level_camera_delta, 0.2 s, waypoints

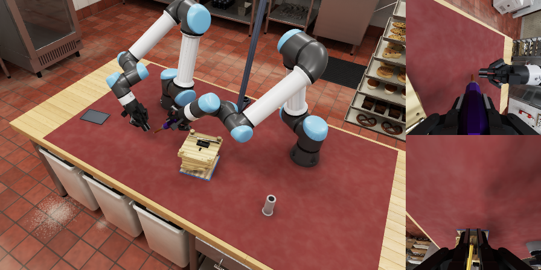R -276 1015 1106, 48 83 -28, 42 7 91, 12. L -126 908 1018, -60 71 36, -61 -70 37, 30. Camera 1143, 1 70 72, 100 -2 0

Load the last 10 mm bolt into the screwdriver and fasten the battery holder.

R502478501494475518500 L530463489494500489490
